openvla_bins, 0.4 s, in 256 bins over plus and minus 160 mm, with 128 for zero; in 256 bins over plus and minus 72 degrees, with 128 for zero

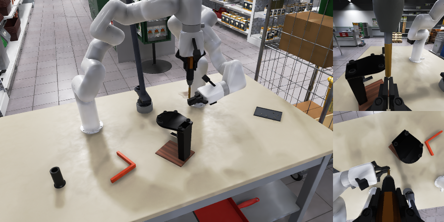R 104 -202 1102, 3 83 55, -98 12 -13, 30. L 126 -49 1212, -91 37 -18, -36 -51 78, 2. Camera 856, -3 -83 -55

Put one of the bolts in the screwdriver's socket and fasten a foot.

124 127 127 128 128 128 58 128 129 128 126 125 133 0
